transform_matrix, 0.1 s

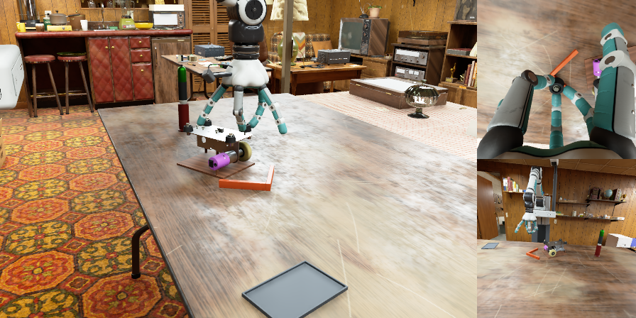R 622 -4 179, -1 0 -100, 67 74 -1, 23, tips 0 -18 146, 98 -32 141, 12 16 146, -12 16 146, -98 -32 141. Base. Camera 230 -858 437, 38 86 -35, 92 -40 0
matrix: -0.739 0.674 -0.007 0.622 0.674 0.739 -0.003 -0.004 0.003 -0.007 -1.000 0.179; gripper: 0.023; thumb: 0.000 -0.018 0.146; index: 0.098 -0.032 0.141; middle: 0.012 0.016 0.146; ring: -0.012 0.016 0.146; little: -0.098 -0.032 0.141
base: 0.000 0.000 0.000

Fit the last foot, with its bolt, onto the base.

matrix: -0.756 0.654 -0.005 0.642 0.654 0.756 0.005 0.032 0.007 0.000 -1.000 0.180; gripper: 0.008; thumb: 0.000 -0.015 0.145; index: 0.098 -0.031 0.141; middle: 0.009 0.013 0.145; ring: -0.010 0.014 0.144; little: -0.097 -0.031 0.140
